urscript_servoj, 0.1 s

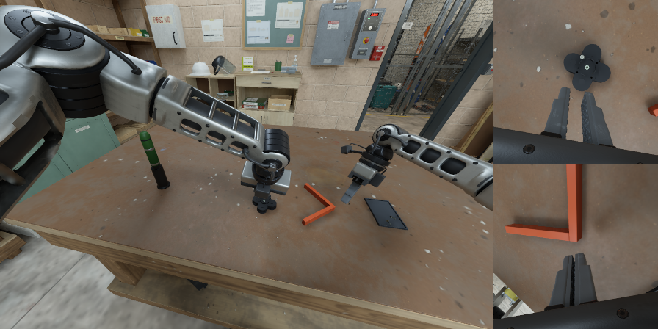R joints 76 43 -75 61 -79 96 -25, 513 -278 61, -21 33 -92, 64 -66 -38, 2. L joints 116 4 -121 96 -90 61 -99, 474 -10 102, 39 5 -92, -15 -98 -11, 16. Torso joints 314. Base. Camera 128 7 445, 82 6 -57, 8 -100 0
servoj([1.3324, 0.7514, -1.3170, 1.0700, -1.3809, 1.6713, -0.4412]) # right
rq_move(251) # right
servoj([2.0201, 0.0684, -2.1205, 1.6790, -1.5725, 1.0696, -1.7268]) # left
rq_move(219) # left
set_torso([0.314])
set_base([0.000, 0.000, 0.0000])

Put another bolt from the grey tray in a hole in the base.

servoj([1.2932, 0.7202, -1.2833, 1.1216, -1.2592, 1.6692, -0.1340]) # right
rq_move(255) # right
servoj([2.1114, 0.0559, -2.1370, 1.8390, -1.6550, 1.0585, -1.7768]) # left
rq_move(218) # left
set_torso([0.316])
set_base([0.000, 0.000, 0.0003])
